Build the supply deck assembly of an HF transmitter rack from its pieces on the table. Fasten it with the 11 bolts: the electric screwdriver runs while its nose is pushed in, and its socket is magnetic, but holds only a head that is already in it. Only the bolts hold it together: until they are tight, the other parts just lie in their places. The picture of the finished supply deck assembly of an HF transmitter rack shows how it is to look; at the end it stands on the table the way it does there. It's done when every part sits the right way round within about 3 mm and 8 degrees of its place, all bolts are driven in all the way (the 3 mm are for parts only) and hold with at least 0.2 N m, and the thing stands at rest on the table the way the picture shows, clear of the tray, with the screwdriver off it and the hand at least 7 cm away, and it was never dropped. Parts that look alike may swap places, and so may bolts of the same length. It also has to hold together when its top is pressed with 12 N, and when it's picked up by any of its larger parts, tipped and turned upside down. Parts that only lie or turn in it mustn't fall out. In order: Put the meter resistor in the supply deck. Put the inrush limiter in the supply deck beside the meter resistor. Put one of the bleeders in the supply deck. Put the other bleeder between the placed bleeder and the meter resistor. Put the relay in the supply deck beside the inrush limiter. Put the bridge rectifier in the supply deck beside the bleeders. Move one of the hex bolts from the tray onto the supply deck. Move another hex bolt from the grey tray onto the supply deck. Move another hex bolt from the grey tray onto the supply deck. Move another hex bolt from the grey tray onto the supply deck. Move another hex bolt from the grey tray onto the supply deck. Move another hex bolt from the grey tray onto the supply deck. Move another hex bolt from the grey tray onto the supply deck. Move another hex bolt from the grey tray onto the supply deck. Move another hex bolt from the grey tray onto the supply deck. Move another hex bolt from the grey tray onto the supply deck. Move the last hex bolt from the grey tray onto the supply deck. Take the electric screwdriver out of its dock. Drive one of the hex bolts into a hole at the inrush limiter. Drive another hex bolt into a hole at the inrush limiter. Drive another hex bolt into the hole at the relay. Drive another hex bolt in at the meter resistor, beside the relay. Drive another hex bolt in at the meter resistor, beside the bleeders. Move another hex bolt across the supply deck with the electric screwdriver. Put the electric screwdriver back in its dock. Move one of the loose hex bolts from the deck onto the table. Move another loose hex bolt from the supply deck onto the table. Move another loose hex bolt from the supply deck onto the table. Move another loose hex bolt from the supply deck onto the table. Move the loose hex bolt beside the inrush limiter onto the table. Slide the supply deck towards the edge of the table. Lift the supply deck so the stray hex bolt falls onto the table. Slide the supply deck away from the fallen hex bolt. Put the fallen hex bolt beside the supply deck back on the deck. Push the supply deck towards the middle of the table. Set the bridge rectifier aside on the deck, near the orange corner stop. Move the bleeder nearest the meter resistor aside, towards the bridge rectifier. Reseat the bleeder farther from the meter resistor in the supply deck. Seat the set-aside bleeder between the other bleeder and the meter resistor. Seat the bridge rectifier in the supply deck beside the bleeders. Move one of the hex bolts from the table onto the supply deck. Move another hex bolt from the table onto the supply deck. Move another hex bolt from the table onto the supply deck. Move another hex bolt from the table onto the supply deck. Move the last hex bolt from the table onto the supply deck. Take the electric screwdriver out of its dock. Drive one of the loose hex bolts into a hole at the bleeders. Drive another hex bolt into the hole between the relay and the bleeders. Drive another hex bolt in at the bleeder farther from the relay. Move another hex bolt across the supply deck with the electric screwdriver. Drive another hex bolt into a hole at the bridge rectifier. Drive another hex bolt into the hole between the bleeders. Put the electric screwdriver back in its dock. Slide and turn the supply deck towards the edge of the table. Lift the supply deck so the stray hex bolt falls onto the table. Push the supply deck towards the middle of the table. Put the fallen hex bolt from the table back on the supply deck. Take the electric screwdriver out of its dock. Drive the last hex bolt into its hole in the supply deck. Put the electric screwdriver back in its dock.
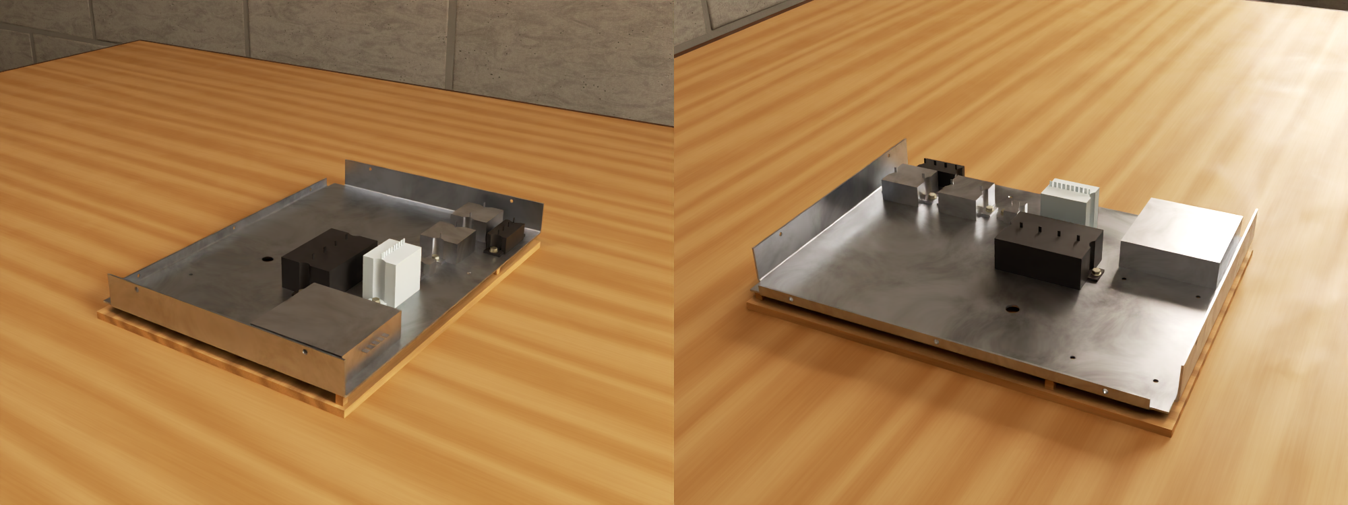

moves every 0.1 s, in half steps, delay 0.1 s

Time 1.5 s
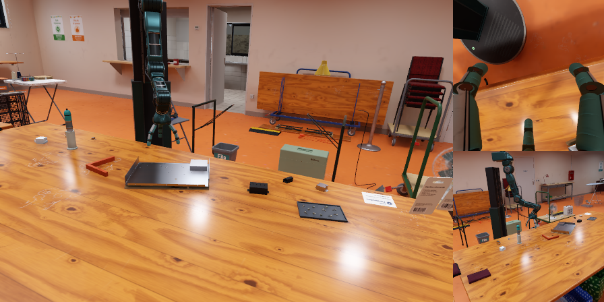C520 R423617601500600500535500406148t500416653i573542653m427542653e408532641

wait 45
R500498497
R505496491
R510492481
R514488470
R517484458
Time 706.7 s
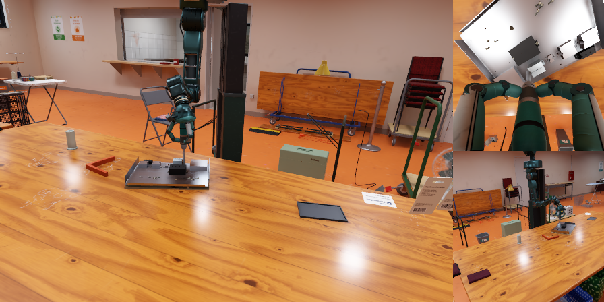C520 R462595528501600498447502585024t500480636i518511636m484510636e459556607

Ri484483484m510484489
Ri484483484m510484489
Ri484483484m510484489
Ri484483484m510484489
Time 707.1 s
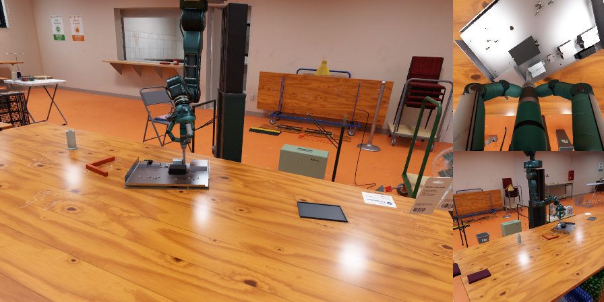C520 R462595528501600498447502585024t500480636i518511636m484510636e459556607

R499502498i484483484m510484489
Ri484483484m510484489
Ri484483484m510484489
Ri484483484m510484489
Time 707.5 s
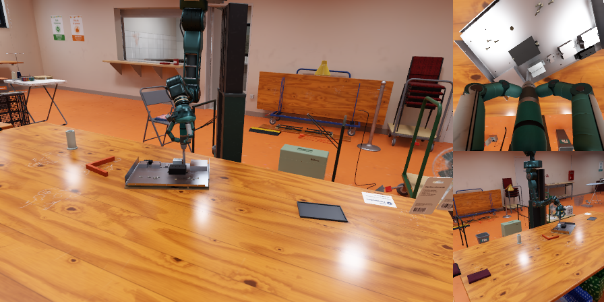C520 R462595528501600498447502585024t500480636i518511636m483510636e459556607

Ri484483484m510484489
Ri484483484m510484489
Ri484483484m510484489
Ri484483484m510484489
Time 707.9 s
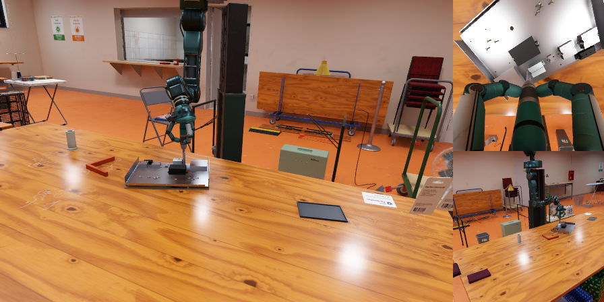C520 R462595528501600498447502585024t500480636i518511636m483510636e459556607

R498502501i484483484m510484489
R496500501i484483484m510484489
Ri484483484m510484489
R496500498i484483484m510484489
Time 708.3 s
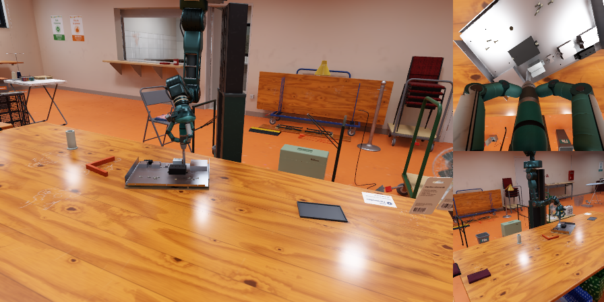C520 R461595528502600498447502585024t500480636i518511636m483510636e459556607

R496500498i484483484m510484489
R494500499i484483484m510484489
Ri484483484m510484489
Ri484483484m510484489
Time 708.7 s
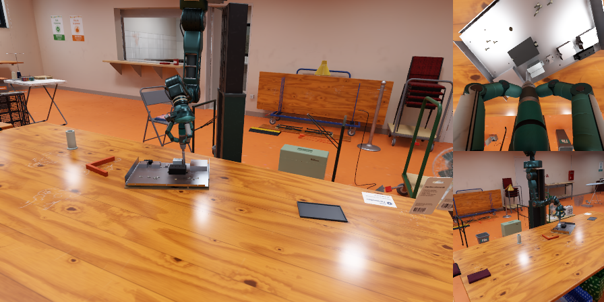C520 R461595528502600498447502585024t500480636i518511636m483510636e459556607

R497502500i484483484m510484489
Ri484483484m510484490
Ri484483483m510484489
R500502500i484483483m510484489
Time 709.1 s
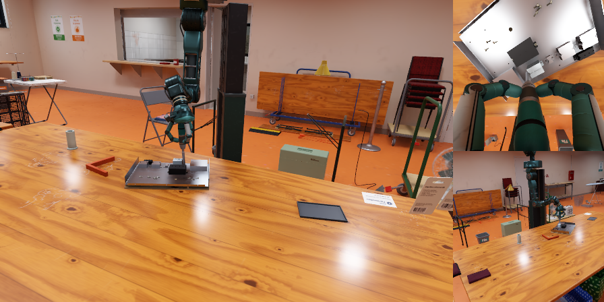C520 R460595528502600498447503585024t500480636i518511636m483510636e459556607

Ri484483484m510484490
R501502502t500514491i484483484m510484490
Ri484483484m510484490
Rt500515490i484483484m510484490
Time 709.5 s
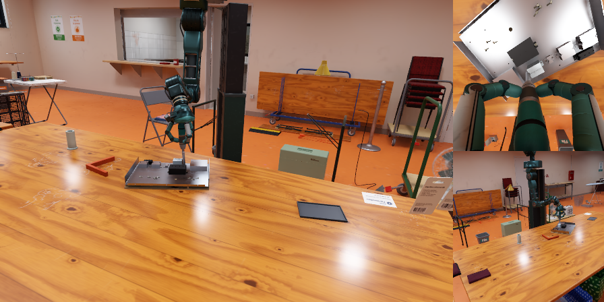C520 R461595528502600498447503585024t500480636i518511636m483510635e459556607

Ri484483484m510484490
Ri484483484m510484490
Rt500514491i484483484m510484490
Ri484483484m510484490
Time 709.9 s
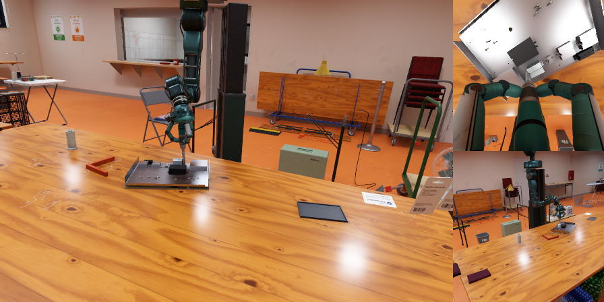C520 R461595528501600498447503585024t500480636i518511636m483510635e459556607

Rt500515490i484483483m510484490
Ri484483483m510484490
R501500502i484483483m510484490
R503498500t500514491i484483484m510484490
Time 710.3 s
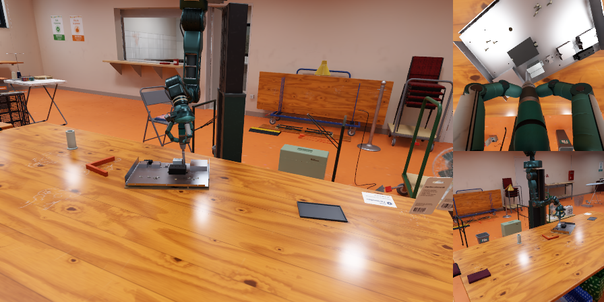C520 R461595528501600498447503585024t500480636i518511636m483510635e459556607

R504496502i484483484m510484490
R504494502t500515490i484483484m510484490
Rt500516489i484483484m510484490
R503496500i484483484m510484490
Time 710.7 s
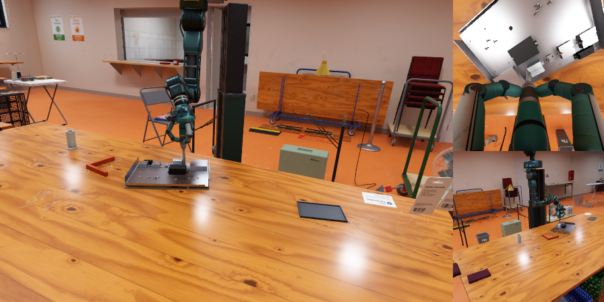C520 R461594529501600498447502585024t500480636i518511636m483510636e459556607

Rt500515489i484483483m510484489
Rt500515490i484483484m510484490
Ri484483483m510484489
Rt500515489i484483483m510484489
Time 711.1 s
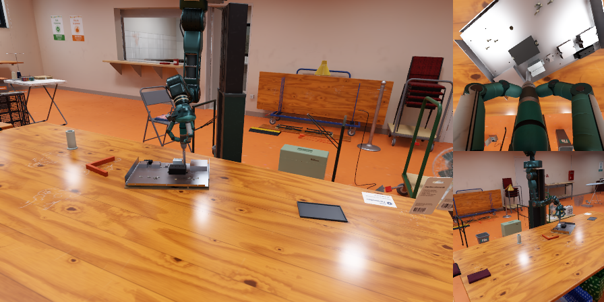C520 R462594529501600498447502585024t500480636i518511636m483510636e459556607

Ri484483483m510484489
Ri484483483m510484489
Ri484483483m510484489
Ri484483484m510484490
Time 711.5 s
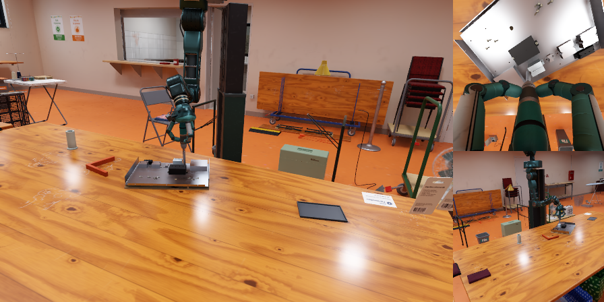C520 R461594529501600498447502585024t500480636i518511636m483510636e459556607

R502500499i484483484m510484490
R500502497500500503500i484483483m510484489
R502502496501500504500i484483483m510484489
R502502496502500506500i484483483m510484489
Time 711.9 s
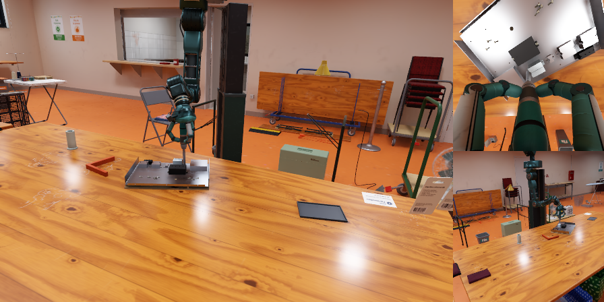C520 R462595528500600498447502585024t500480636i518511636m483510636e459556607

R502502496i484483484m510484490
Rt500515490i484483483m510484490
Ri484483483m510484490
Ri484483483m510484490
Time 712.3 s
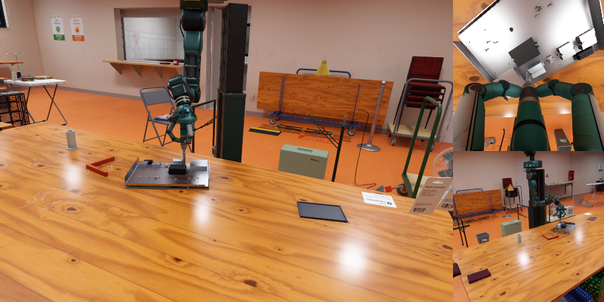C520 R462595527498600499447500585024t500480636i518511636m483510636e459555606

Ri484483483m510484490
Ri484483483m510484490
Ri484483483m510484490
Ri484483483m510484490
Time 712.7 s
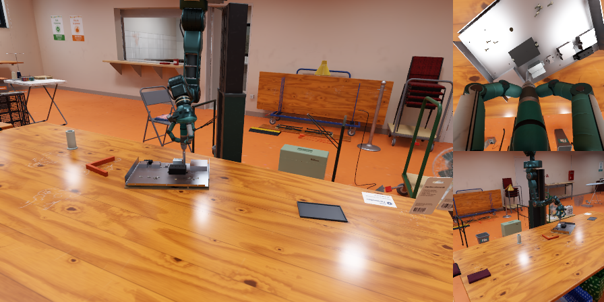C520 R462595527498600499447500585024t500480636i518511636m483510636e459555606

R497500500i484483483m510484490
Ri484483483m510484490
R494500499i484483483m510484490
Ri484483483m510484490
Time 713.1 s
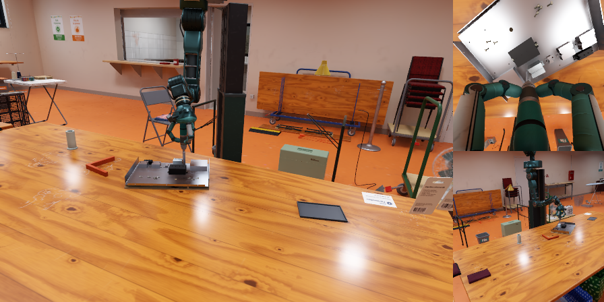C520 R462595527498600499447500585024t500480636i518511636m483510636e459555606

R494500499i484483483m510484490
Ri484483483m510484490
R496500501i484483483m510484490
Ri484483483m510484490
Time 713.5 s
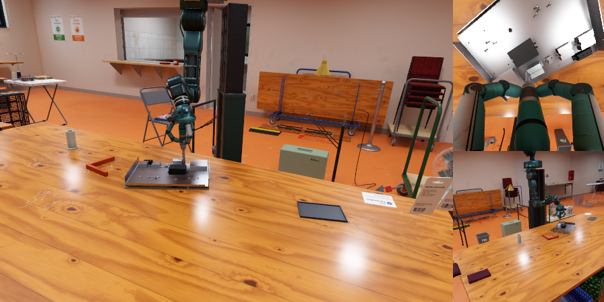C520 R461595527499600499447500585024t500480636i518511636m483510635e459555606

Ri484483483m510484490
R500502500t500514490i484483483m510484490
Ri484483483m510484490
R502502499t500515490i484483483m510484490
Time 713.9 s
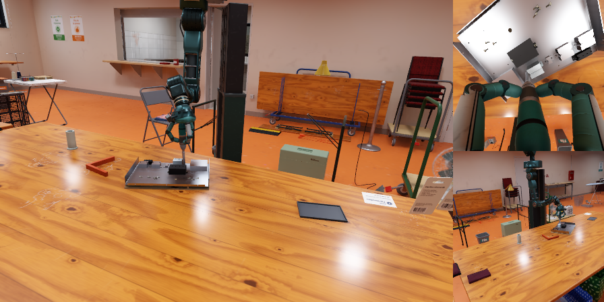C520 R461595528499600499447500585024t500480636i519511636m483510635e459555606

R502502499i484483483m510484491
Ri484483483m510484491
Ri484483483m510484491
Ri484483483m510484491
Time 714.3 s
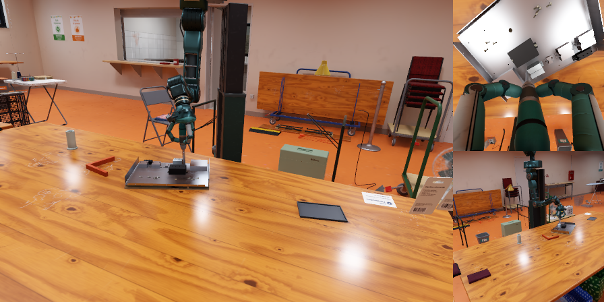C520 R461595527498600499447500585024t500480636i519511636m483510635e459555606

Ri484483483m510484491
R500504500i484483483m510484491
Ri484483483m510484491
R500502500i484483483m510484491
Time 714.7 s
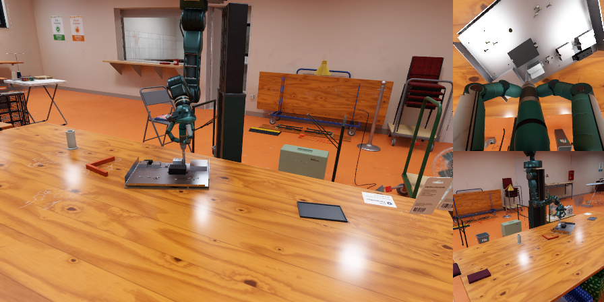C520 R461595527498600499447500585024t500480636i519511636m483510635e459555606

Ri484483483m510484491
R500500500i484483483m510484491
R502498499i484483483m510484491
R504496499i484483483m510484491
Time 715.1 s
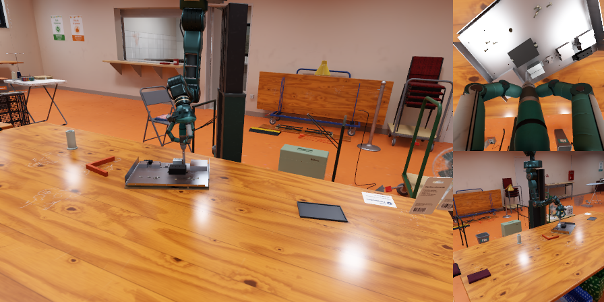C520 R461595527498600499447500585024t500480636i519511636m483510636e459555606

Ri484483483m510484491
R504496502t500516489i484483483m510484490
Ri484483483m510484490
Rt500515489i484483483m510484490
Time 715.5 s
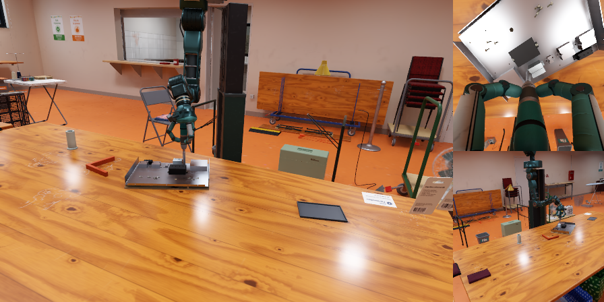C520 R462594527498600499447500585024t500480636i519511636m483510636e459555606

Ri484483483m510484490
Ri484483483m510484490
Ri484483483m510484490
Ri484483483m510484490
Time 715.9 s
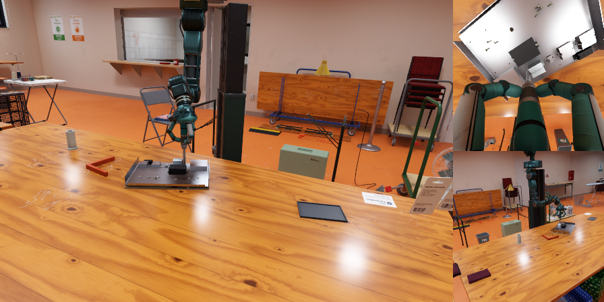C520 R462594527498600499447500585024t500480636i519511636m483510636e459555606

R500498500i484483483m510484490
Ri484483483m510484490
Ri484483483m510484490
Ri484483483m510484490
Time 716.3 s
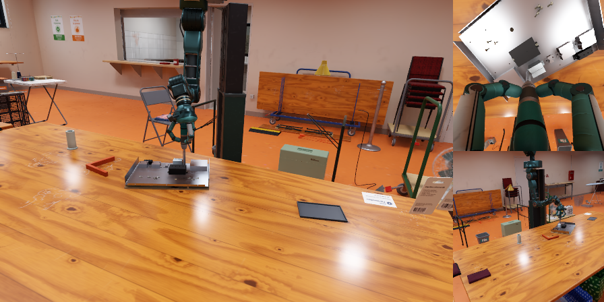C520 R462594527498600499447500585024t500480636i519511636m483510636e459555606

R498500501i484483483m510484490
R497502503i484483483m510484490
Ri484483483m510484490
R500502503i484483483m510484490
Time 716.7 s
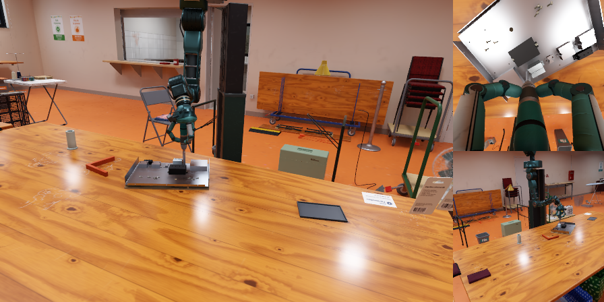C520 R462595528498600499447500585024t500480636i519511636m483510636e459556606

Ri484483483m510484490
Rt500515490i484483483m510484490
R500500500i484483483m510484490
Ri484483483m510484490
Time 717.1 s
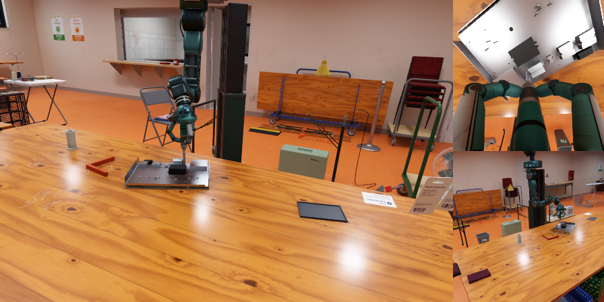C520 R462595528498600499447500585024t500480636i519511636m483510636e459556606

Ri484483483m510484490
Ri484483483m510484490
R498500501i484483483m510484490
R496500501i484483483m510484490
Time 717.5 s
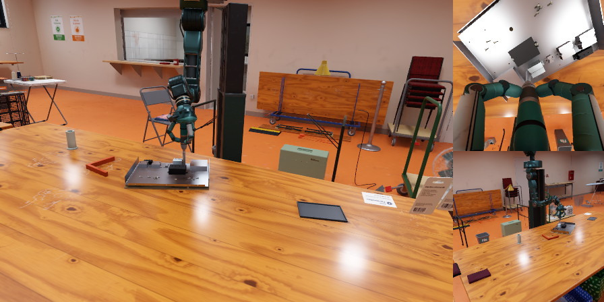C520 R462595528498600499447500585024t500480636i519511636m483510636e459556606

R494500499i484483483m510484490
Rt500514490i484483483m510484490
R494500499i484483483m510484490
Rt500515490i484483483m510484490
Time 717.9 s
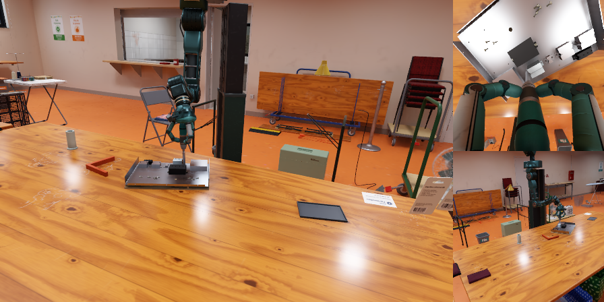C520 R461595528498600499447500585024t500480636i518511636m483510636e459556606

R496498501i484483482m510484490
R496498501t500514491i484483483m510484491
Ri484483483m510484491
R497500500t500514490i484483482m510484490
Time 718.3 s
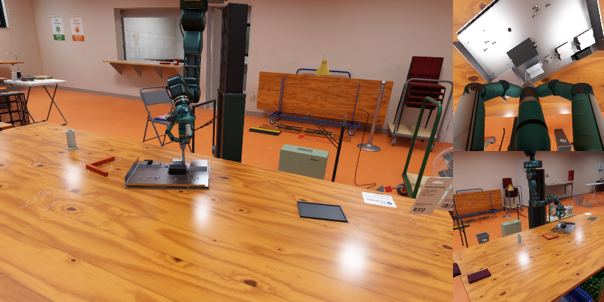C520 R461595528499600499447500585024t500480636i518511636m483510636e459556606

R499500498t500515490i484483482m510484490
R502502499i484483482m510484490
R503502497t500514490i484483482m510484490
R503502500t500514491i484483483m510484491
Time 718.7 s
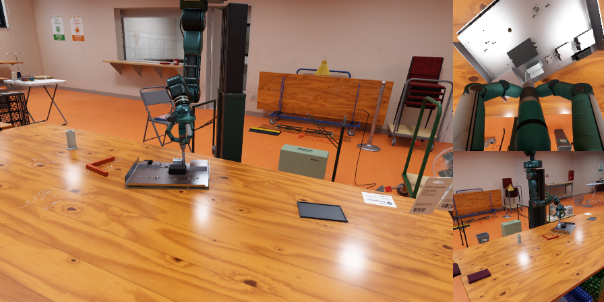C520 R461595528499600499447500585024t500480636i519511636m483510636e459555606

Rt500515490i484483482m510484490
R500502500i484483483m510484491
Rt500514490i484483482m510484490
Ri484483483m510484491
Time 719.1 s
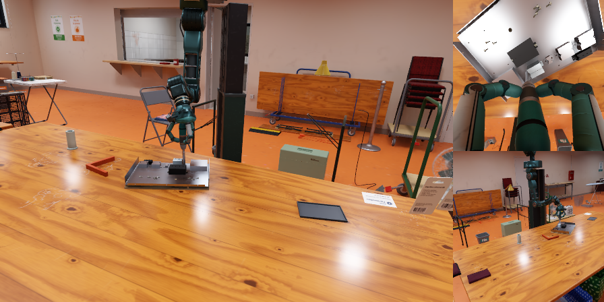C520 R461595528498600499447500585024t500480636i519511636m483510636e459555606

Ri484483482m510484490
Rt500515490i484483482m510484490
Ri484483482m510484490
Rt500514491i484483483m510484491
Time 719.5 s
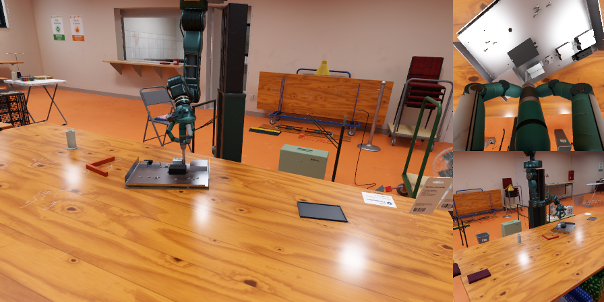C520 R461595528498600499447500585024t500480636i519511636m483510636e459555606

R501500502i484483483m510484491
R501496502t500515490i484483482m510484490
R503494500i484483483m510484491
R503492500i484483482m510484490
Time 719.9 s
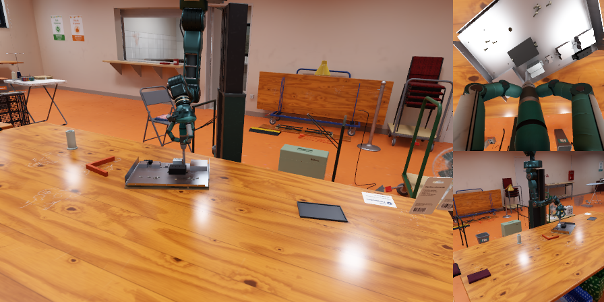C520 R461595528498600499447500585024t500480636i519511636m483510636e459556606

R503494500i484483482m510484490
R503496500t500515489i484483482m510484490
Ri484483483m510484490
Ri484483483m510484490
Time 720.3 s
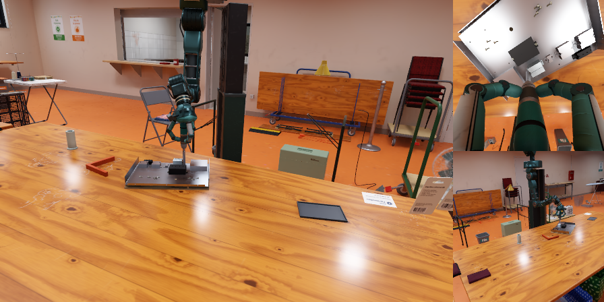C520 R462594528498600499447500585024t500480636i519511636m483510636e459556606

Ri484483483m510484490
Ri484483483m510484490
Ri484483483m510484490
Ri484483483m510484490
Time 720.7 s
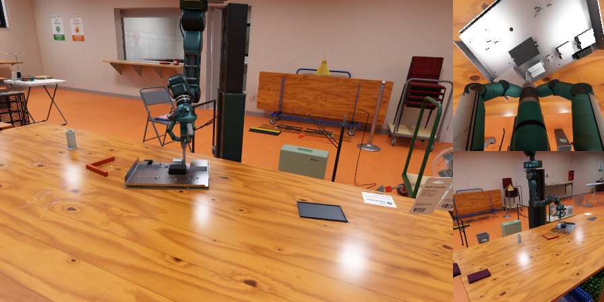C520 R462594528498600499447500585024t500480636i519511636m483510636e459555606

Ri484483483m510484490
Ri484483483m510484490
Ri484483483m510484490
R500502503i484483483m510484490
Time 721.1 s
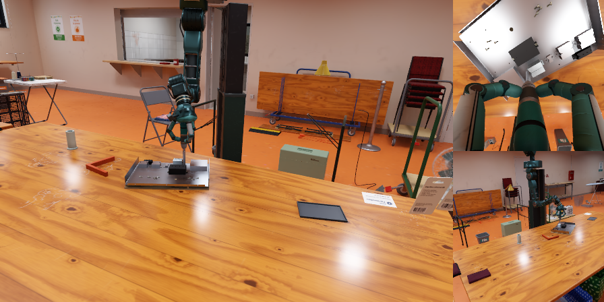C520 R462594528498600499447500585024t500480636i519511636m483510636e459555606

R501504504i484483483m510484490
R501506504i484483483m510484490
Ri484483483m510484490
Rt500515490i484483483m510484490
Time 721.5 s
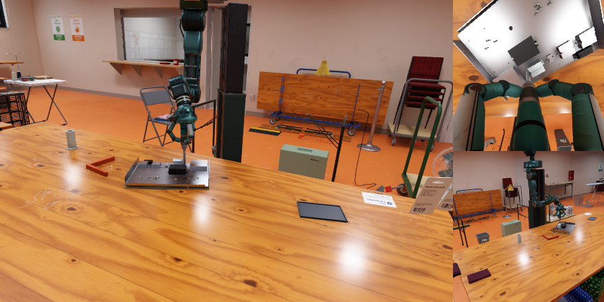C520 R462595528498600499447500585024t500480636i519511636m483510636e459556607

Ri484483483m510484490
Ri484483483m510484490
Ri484483483m510484490
Ri484483483m510484490
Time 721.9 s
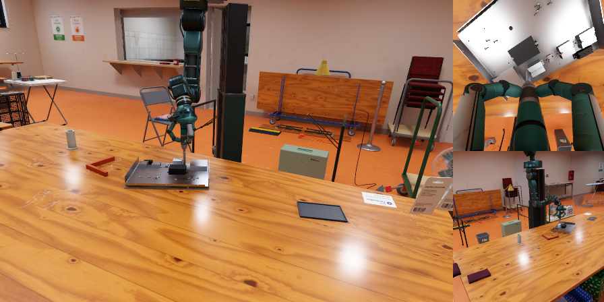C520 R462595528498600499447500585024t500480636i519511636m483510636e459556607

Ri484483483m510484490
R497500500i484483483m510484490
Ri484483483m510484490
R496498501i484483483m510484490
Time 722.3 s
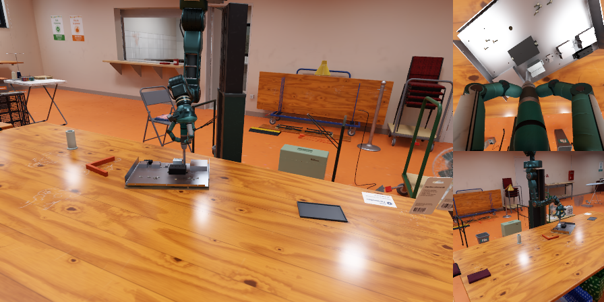C520 R462595528498600499447500585024t500480636i518511636m483510636e459556607

R496498501i484483483m510484490
R494498499i484483483m510484490
R494498499i484483483m510484490
R494498499i484483483m510484490
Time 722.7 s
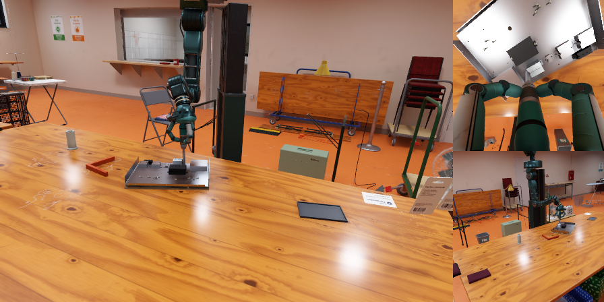C520 R461595528498600499447500585024t500480636i518511636m483510636e459556607

Ri484483483m510484490
R497500500i484483483m510484490
Ri484483483m510484490
R500502500i484483483m510484490
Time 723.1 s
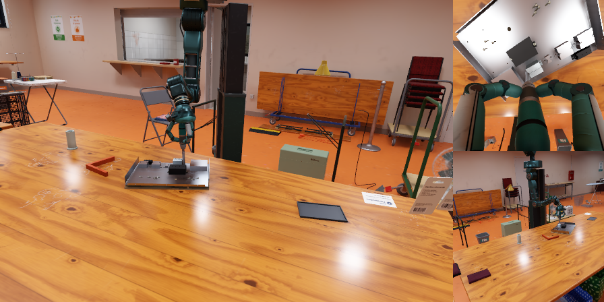C520 R461595528499600499447500585024t500480636i518511636m483510636e459556607

R502504499i484483482m510484490
Rt500514490i484483482m510484490
R501504502t500514491i484483483m510484491
R501504502t500514490i484483482m510484490
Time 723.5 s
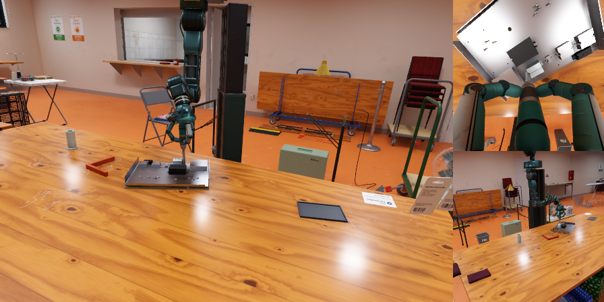C520 R461595528499600499447500585024t500480636i519511636m483510636e459556606

Rt500515490i484483483m510484491
Ri484483483m510484491
Ri484483483m510484491
Rt500514491i484483483m510484491
